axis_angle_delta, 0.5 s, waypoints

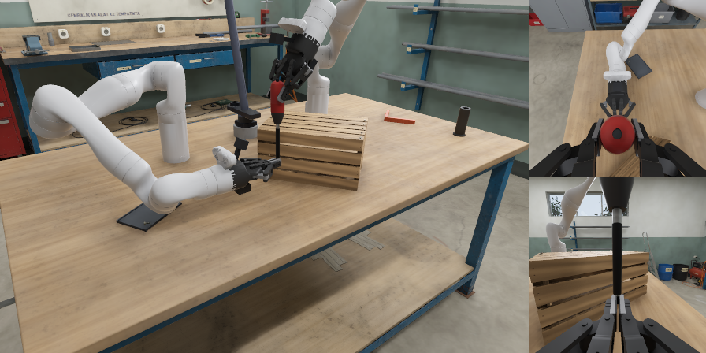R 481 -221 106, 0 100 0, 100 0 0, 2. L 480 -202 303, 0 -58 -81, -100 1 -1, 37. Camera 1245 -787 534, -73 52 -44, 58 82 0

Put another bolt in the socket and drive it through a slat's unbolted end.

right position: 0.0 0.0 0.0; rotation: 1.00 -0.08 0.02 0.3; gripper: 0.0
left position: 0.0 0.0 -0.4; rotation: -0.66 -0.59 0.47 0.3; gripper: 2.7
